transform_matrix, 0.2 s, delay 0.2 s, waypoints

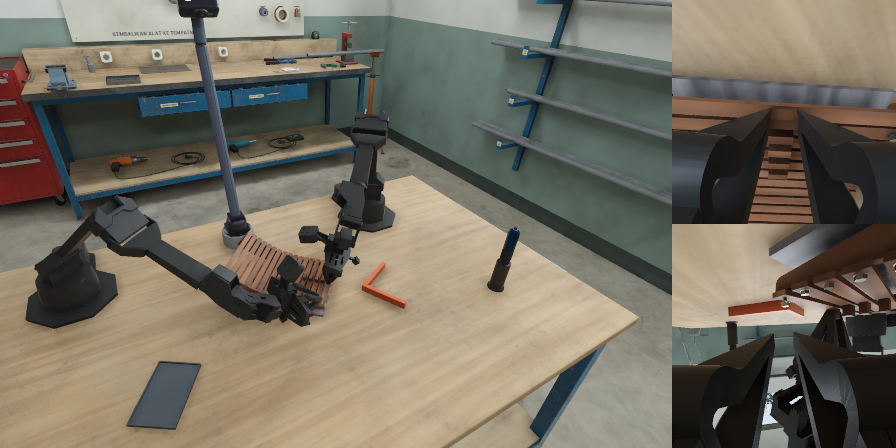R 425 74 75, -16 91 -39, -99 -17 0, 13. L 351 147 50, -16 -19 -97, 77 -64 0, 17. Camera 1048 -253 751, -72 43 -54, 49 87 4
right matrix: 0.069 -0.986 -0.155 0.425 -0.388 -0.170 0.906 0.074 -0.919 -0.002 -0.394 0.075; gripper: 0.013
left matrix: 0.617 0.771 -0.156 0.351 0.746 -0.637 -0.195 0.147 -0.249 0.004 -0.968 0.050; gripper: 0.017

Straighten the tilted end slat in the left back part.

right matrix: 0.065 -0.986 -0.152 0.425 -0.396 -0.166 0.903 0.074 -0.916 0.001 -0.402 0.075
left matrix: 0.615 0.773 -0.155 0.351 0.749 -0.635 -0.191 0.147 -0.246 0.001 -0.969 0.050; gripper: 0.008
